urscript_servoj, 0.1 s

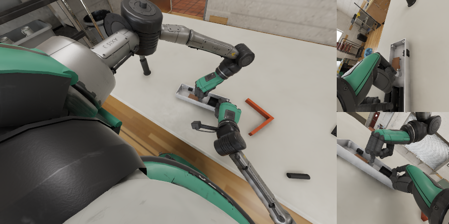R joints 18 25 -59 121 -28 -64 61, 430 27 24, 40 14 -91, 89 17 42, 0, tips 33 78 95, 28 105 124, 5 40 64, -10 38 58, -22 37 55. L joints 96 19 -111 74 -79 104 -1, 466 132 37, -10 -9 -99, 61 -80 2, 0, tips 21 -44 80, 17 -50 125, 6 -44 74, -10 -40 66, -22 -39 59. Torso joints 221. Base. Head 35 54. Camera 121 42 492, 35 34 -87, 57 -82 -9
servoj([0.3223, 0.4389, -1.0233, 2.1122, -0.4821, -1.1227, 1.0629]) # right
rq_move(255) # right
set_thumb([0.033, 0.078, 0.095]) # right
set_index([0.028, 0.105, 0.124]) # right
set_middle([0.005, 0.040, 0.064]) # right
set_ring([-0.010, 0.038, 0.058]) # right
set_little([-0.022, 0.037, 0.055]) # right
servoj([1.6744, 0.3376, -1.9306, 1.2998, -1.3759, 1.8211, -0.0138]) # left
rq_move(255) # left
set_thumb([0.021, -0.044, 0.080]) # left
set_index([0.017, -0.050, 0.125]) # left
set_middle([0.006, -0.044, 0.074]) # left
set_ring([-0.010, -0.040, 0.066]) # left
set_little([-0.022, -0.039, 0.059]) # left
set_torso([0.221])
set_base([0.000, 0.000, 0.0000])
set_head([0.6165, 0.9431])

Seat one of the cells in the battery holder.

servoj([0.3241, 0.4376, -1.0234, 2.1109, -0.4807, -1.1234, 1.0617]) # right
set_index([0.028, 0.109, 0.122]) # right
set_middle([0.005, 0.041, 0.065]) # right
servoj([1.6663, 0.3376, -1.9347, 1.2964, -1.3779, 1.8145, -0.0167]) # left
set_index([0.016, -0.060, 0.127]) # left
set_middle([0.006, -0.043, 0.074]) # left
set_ring([-0.010, -0.040, 0.065]) # left
set_head([0.6152, 0.9430])
